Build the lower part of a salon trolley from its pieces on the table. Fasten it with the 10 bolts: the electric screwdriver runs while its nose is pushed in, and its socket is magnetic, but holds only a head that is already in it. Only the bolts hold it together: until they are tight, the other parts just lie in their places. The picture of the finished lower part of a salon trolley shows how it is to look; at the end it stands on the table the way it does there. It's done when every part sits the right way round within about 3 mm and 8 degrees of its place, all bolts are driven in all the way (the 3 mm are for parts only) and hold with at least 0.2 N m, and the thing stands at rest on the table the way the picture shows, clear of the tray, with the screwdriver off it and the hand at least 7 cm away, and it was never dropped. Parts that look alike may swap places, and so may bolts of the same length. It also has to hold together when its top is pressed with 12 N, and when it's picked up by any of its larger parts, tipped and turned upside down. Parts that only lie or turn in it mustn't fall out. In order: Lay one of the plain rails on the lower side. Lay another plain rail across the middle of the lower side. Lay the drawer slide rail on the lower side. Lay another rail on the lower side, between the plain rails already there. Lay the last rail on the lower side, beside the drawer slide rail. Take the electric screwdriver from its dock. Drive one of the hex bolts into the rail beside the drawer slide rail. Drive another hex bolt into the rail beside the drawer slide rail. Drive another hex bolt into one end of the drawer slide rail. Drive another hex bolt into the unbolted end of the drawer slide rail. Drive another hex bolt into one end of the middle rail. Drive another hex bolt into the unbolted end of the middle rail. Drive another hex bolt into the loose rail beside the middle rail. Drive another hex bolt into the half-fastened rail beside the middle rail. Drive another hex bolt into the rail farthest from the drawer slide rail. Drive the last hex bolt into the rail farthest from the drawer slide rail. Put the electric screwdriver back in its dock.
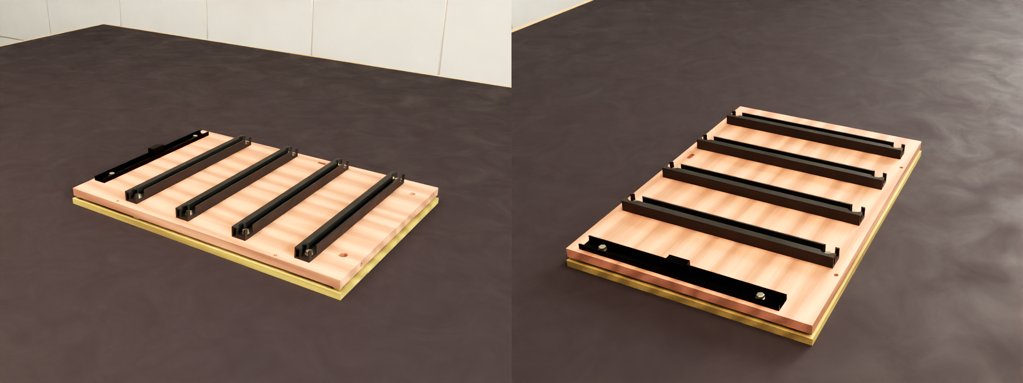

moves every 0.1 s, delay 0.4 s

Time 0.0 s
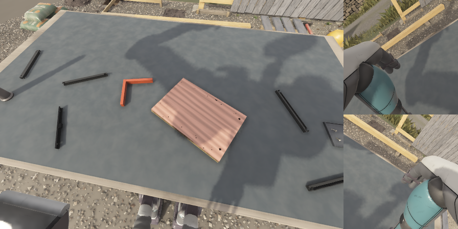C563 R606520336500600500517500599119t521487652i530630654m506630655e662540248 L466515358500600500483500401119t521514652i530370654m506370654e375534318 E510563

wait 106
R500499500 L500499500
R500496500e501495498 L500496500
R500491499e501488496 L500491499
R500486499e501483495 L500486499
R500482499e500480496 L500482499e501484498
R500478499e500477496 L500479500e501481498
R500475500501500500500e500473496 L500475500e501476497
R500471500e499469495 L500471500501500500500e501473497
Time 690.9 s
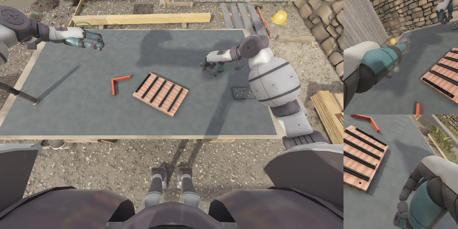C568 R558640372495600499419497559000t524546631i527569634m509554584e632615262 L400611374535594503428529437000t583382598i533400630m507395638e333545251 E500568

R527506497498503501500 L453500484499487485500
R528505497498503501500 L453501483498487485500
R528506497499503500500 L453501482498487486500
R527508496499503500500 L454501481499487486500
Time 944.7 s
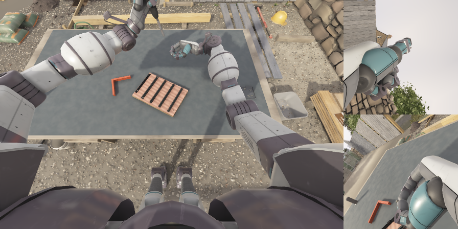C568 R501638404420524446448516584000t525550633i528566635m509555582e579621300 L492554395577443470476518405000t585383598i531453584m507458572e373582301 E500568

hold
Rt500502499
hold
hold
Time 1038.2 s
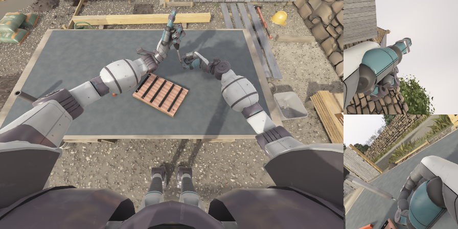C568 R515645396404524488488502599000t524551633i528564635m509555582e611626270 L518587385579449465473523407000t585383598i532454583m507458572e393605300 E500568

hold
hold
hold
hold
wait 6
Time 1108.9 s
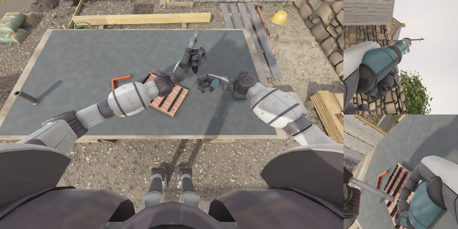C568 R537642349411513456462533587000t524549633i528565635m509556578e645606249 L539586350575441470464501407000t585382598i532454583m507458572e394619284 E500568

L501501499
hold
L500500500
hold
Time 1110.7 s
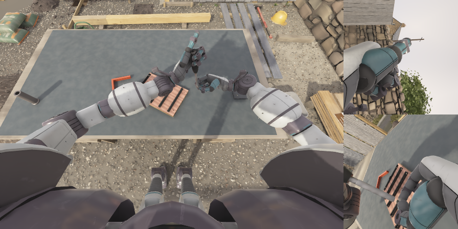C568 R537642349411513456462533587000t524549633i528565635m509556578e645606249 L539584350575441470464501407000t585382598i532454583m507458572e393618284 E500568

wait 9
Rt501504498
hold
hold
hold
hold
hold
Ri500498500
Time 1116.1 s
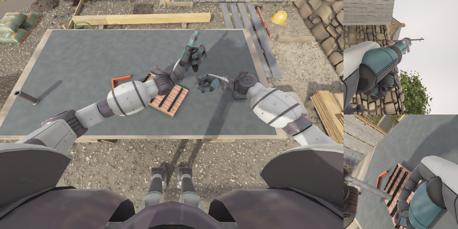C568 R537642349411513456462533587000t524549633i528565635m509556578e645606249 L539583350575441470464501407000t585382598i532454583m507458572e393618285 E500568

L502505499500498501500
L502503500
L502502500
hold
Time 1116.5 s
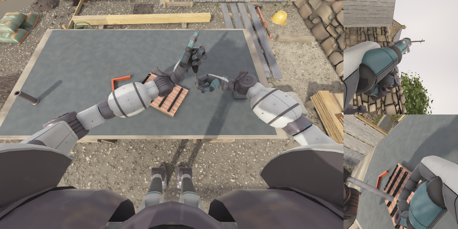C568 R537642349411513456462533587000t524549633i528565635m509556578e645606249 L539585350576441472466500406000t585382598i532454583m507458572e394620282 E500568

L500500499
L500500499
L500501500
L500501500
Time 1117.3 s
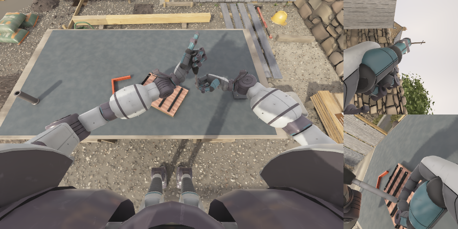C568 R537642349411513456462533587000t524549633i528565635m509556578e645606249 L540587350576441473467500406000t585382598i532454583m507458572e395621282 E500568

R500499500
L500500500
hold
L499498500
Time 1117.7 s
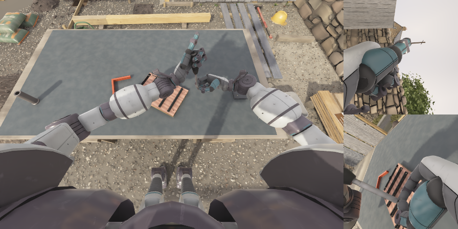C568 R537642349411513456462533587000t524549633i528565635m509556578e645606249 L540587350576441473467501406000t585382598i532454583m507458572e395621282 E500568

L499496501
L498494501
L498493501
L499493502
L499493502500500500500
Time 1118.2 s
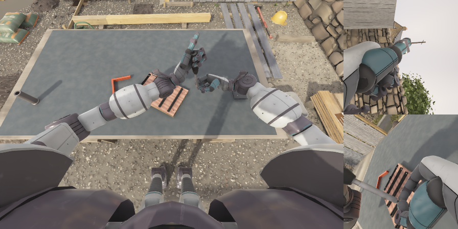C568 R537642349411513456462533587000t524549633i528565635m509556578e645606249 L540586350576441473467500406000t585382598i532454583m507458572e395621282 E500568

hold
L500498500
hold
hold
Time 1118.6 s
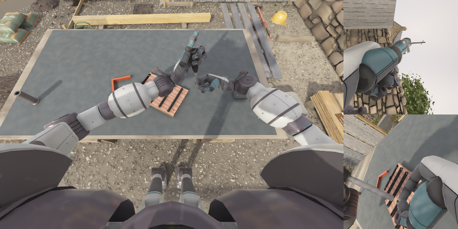C568 R537642349411513456462533587000t524549633i528565635m509556578e645606249 L539584351576441473467500406000t585382598i532454583m507458572e394620282 E500568

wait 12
Ri500498499
hold
hold
hold
hold
hold
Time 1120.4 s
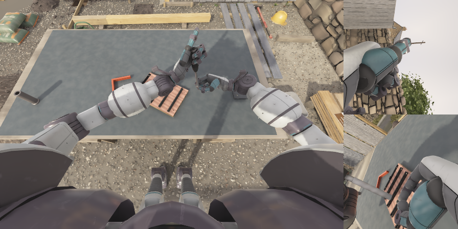C568 R537642349411513456462533587000t524549633i528565635m509556578e645606249 L539583351576441473467500406000t585382598i532454583m507458572e394620282 E500568

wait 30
L500500499
L501502499499498501500
L501505500499496501500
L502506500499496501500
L502505499499496501500
hold
L501502499
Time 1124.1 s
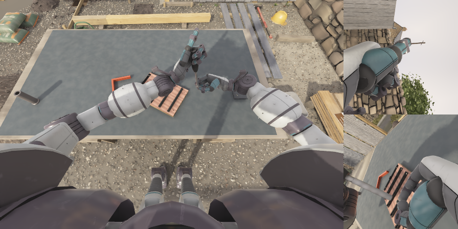C568 R537642349411513456462533587000t524549633i528565635m509556578e645606249 L539584351577441475469499405000t585382598i532454583m507458572e395622280 E500568

hold
L501502499
hold
L501501499
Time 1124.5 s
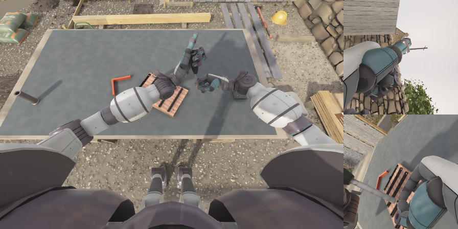C568 R537642349411513456462533587000t524549633i528565635m509556578e645606249 L540586351578441479473498404000t585382598i532454583m507458572e397625276 E500568

hold
L500501500
L500501500
L500501499
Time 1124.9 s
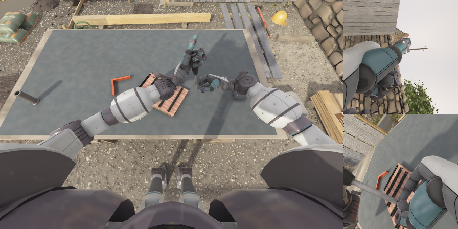C568 R537642349411513456462533587000t524549633i528565635m509556578e645606249 L540587351578441479473498404000t585382598i532454583m507458572e397626276 E500568

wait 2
L500500500
L500500501
L499498501
L499496500
L498494500
L498492501
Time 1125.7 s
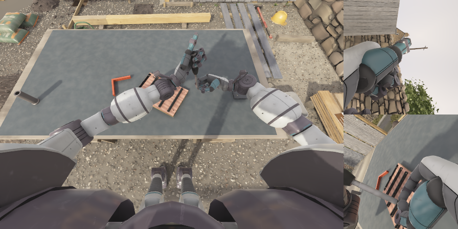C568 R537642349411513456462533587000t524549633i528565635m509556578e645606249 L540587351578442479473498404000t585382598i532454583m507458572e397625276 E500568

L498492502
L499494501
hold
hold
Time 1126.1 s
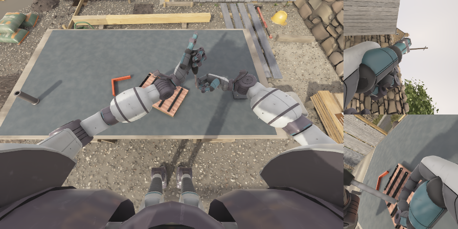C568 R537642349411513456462533587000t524549633i528565635m509556578e645606249 L540586351578441479473498404000t585382598i532454583m507458572e397625276 E500568

hold
hold
hold
hold
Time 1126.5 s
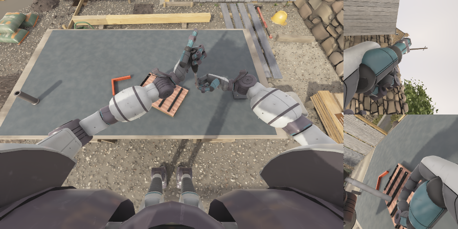C568 R537642349411513456462533587000t524549633i528565635m509556578e645606249 L539584351578441479473498404000t585382598i532454583m507458572e397625277 E500568

Rt501503498
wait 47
L500501499501503500500
L500503497502506499500
L499504497503508499500
L499504496503509499500
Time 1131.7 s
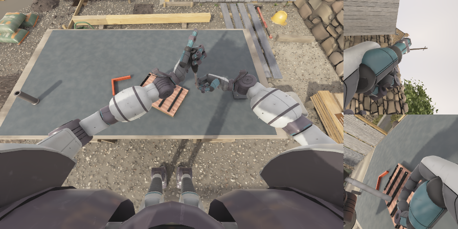C568 R537642349411513456462533587000t524549633i528565635m509556578e645606249 L539584351578441479473498404000t585382598i532454583m507458572e397625277 E500568

L499502497502507500500
L500502498
L500502499
hold
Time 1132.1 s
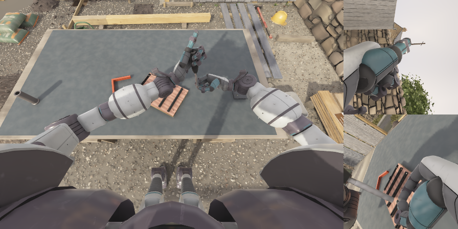C568 R537642349411513456462533587000t524549633i528565635m509556578e645606249 L539585350575440473466501406000t585382598i532454583m507458572e394620282 E500568

L500501500
Ri501498498
hold
L501500499
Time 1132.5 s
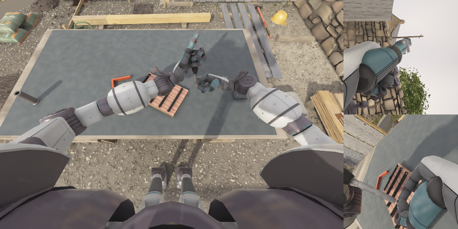C568 R537642349411513456462533587000t524549633i528565635m509556578e645606249 L539586349573440467461502408000t585382598i532454583m507458572e393616287 E500568

hold
Ri500497499 L500501499
L500501500
hold
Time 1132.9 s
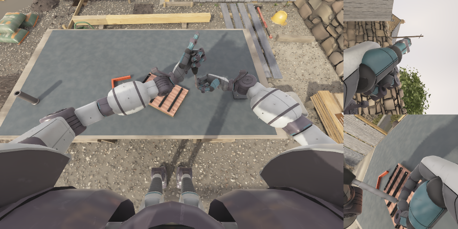C568 R537642349411513456462533587000t524550633i528566635m509556578e645606249 L539587349573441467461502408000t585382598i532454583m507458572e393616286 E500568

hold
L500499500
L499498500
L499496501
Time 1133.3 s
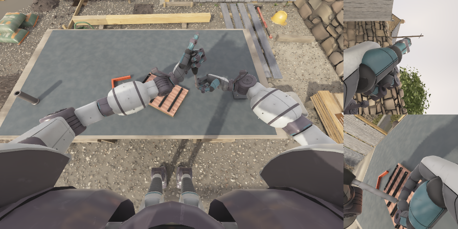C568 R537642349411513456462533587000t524549633i528566635m509556578e645606249 L539587349574441467461502408000t585382598i532454583m507458572e393616287 E500568

L498494501
L498492501
L499493500
L499494500
L499496500
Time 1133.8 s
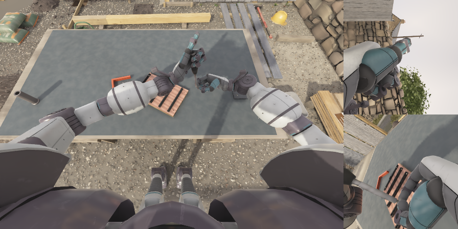C568 R537642349411513456462533587000t524549633i528566635m509556578e645606249 L538586349574441467461502408000t585382598i532454583m507458572e392616287 E500568

hold
hold
hold
hold
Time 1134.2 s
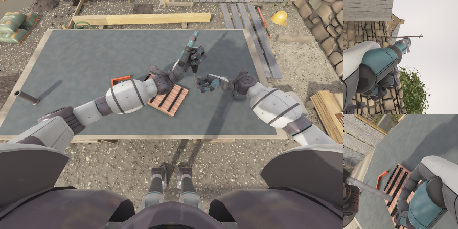C568 R537642349411513456462533587000t524549633i528566635m509556578e645606249 L538583350573441467461502408000t585382598i532454583m507458572e391615287 E500568

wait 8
L500496500
L499492501
R500500500 L498484503
L495476505501499500500
L491465506501498501500
L489459506500497501500
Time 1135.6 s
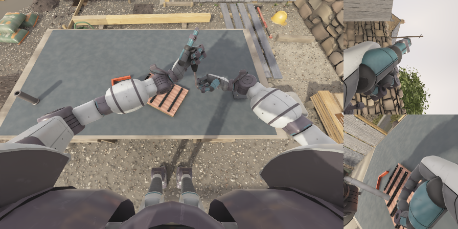C568 R537642349411513456462533587000t524549633i528566635m509556578e645606249 L538582350573440467461502408000t585382598i532454583m507458572e391615287 E500568

L490459507500497501500
L492465506500498501500
L494475504
L496486502500499500500
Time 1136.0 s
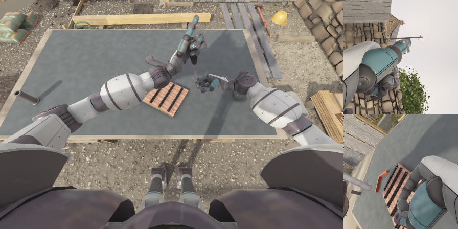C568 R537642349411513456462533587000t524549633i528565635m509556578e645606249 L534568352574441469463502407000t585382598i532454583m507458572e388612288 E500568

L498495501
L500497500
hold
hold
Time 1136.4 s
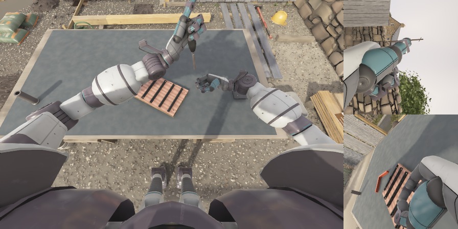C568 R537642349411513456462533587000t524549633i528565635m509556578e645606249 L532558354575441470465502406000t585382598i532454583m507458572e387610289 E500568

L500500500
hold
hold
hold
hold
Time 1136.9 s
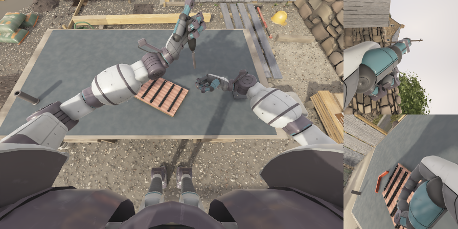C568 R537642349411513456462533587000t524549633i528565635m509556578e645606249 L531557354575441471465502406000t585382598i532454583m507458572e387610289 E500568

hold
hold
Rt500503498
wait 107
L500500500
Rt499503498 L501505499
L503511498500499501500
L507521498499498501500
L510530497498498501500
Rt501503499 L511535497498498501500
L511535497498498501500
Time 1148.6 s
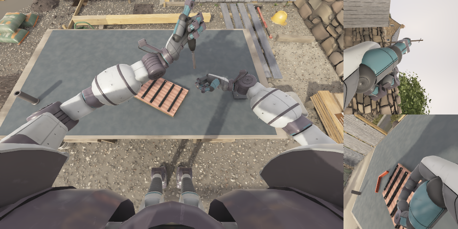C568 R537642349411513456462533587000t524549633i528565635m509556578e645606249 L532559354575441471465502406000t585382598i532454583m507458572e387611288 E500568

L510532497498498501500
L509527497
L506520497
L505513497
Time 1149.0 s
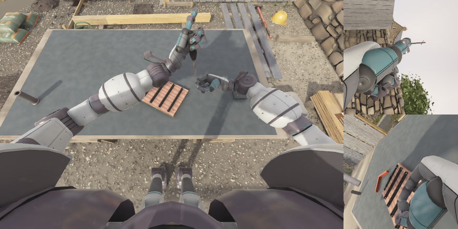C568 R537642349411513456462533587000t523549633i528565635m509556578e645606249 L536572353577441475468499405000t585382598i532454583m507458572e392618283 E500568

L503509498
L502505498
L501502499
hold
